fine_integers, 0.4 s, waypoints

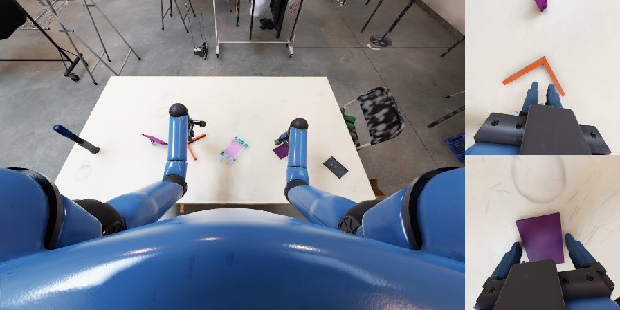R 537 -310 16, 0 0 -100, -85 -53 1, 90. L 573 233 87, 7 1 -100, 99 -16 7, 20. Base. Head 0 63. Camera 93 0 821, 45 0 -89, 0 -100 0
53698,-30959,1577,27429,-15219,-31,8956,57284,23327,8688,23595,20133,938,2000,0,0,0,3,11043

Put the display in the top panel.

53677,-30932,1394,27497,-15260,-71,4956,57253,23309,8693,23593,20133,937,2000,-13,2,0,21,11043
